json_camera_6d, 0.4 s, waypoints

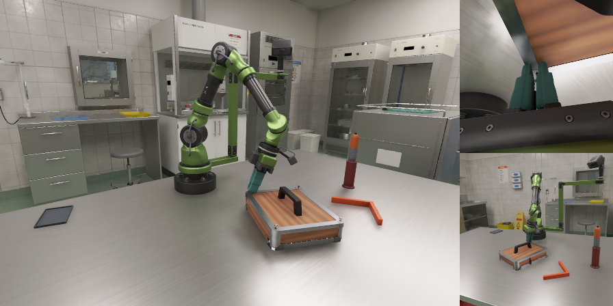R 77 115 820, -35 92 18, 14 24 -96, 8. Camera 386, 1 -97 -25
{"arm": {"position": [0.077, 0.115, 0.820], "rotation": [0.927, 0.309, 0.211, 0.138, 0.241, -0.961], "gripper": 0.008}}

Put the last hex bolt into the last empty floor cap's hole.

{"arm": {"position": [0.077, 0.115, 0.820], "rotation": [0.927, 0.309, 0.211, 0.138, 0.240, -0.961], "gripper": 0.023}}
